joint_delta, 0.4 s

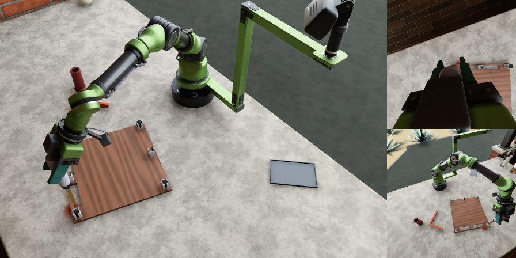R joints -34 45 -17 54 -25 62 20, 614 216 226, 57 -9 -82, -15 -99 0, 39. Camera 659 857 970, -41 -54 -74, -79 61 0

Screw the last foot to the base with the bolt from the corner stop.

R493533491468495507525490
